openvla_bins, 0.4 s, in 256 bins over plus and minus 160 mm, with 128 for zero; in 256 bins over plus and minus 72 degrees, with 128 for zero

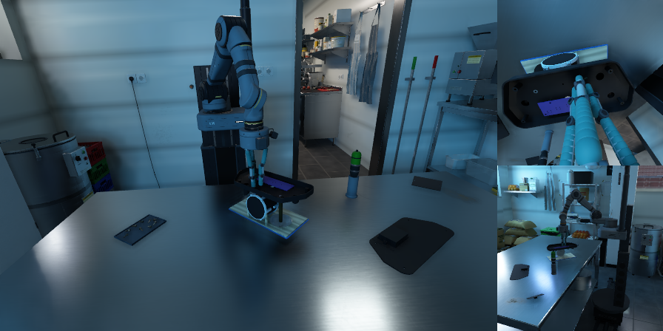R 28 59 870, 5 92 38, -98 -2 19, 17. Base. Camera 512, -5 -93 -37

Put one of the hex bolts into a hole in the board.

128 133 131 128 128 128 35 128 128 128
